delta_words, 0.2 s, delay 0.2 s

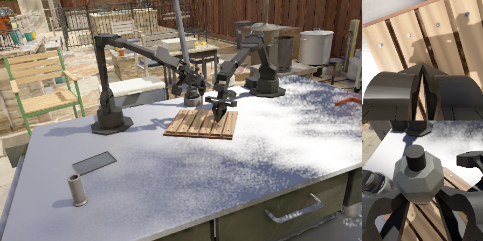R 70 417 1298, 58 71 40, 57 0 -82, 31. L 130 537 1156, -16 97 -20, -79 -1 62, 0. Camera 574, -3 41 91, 100 8 0

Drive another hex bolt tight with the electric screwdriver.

R left 2 down 4 tipaway 0 close 5
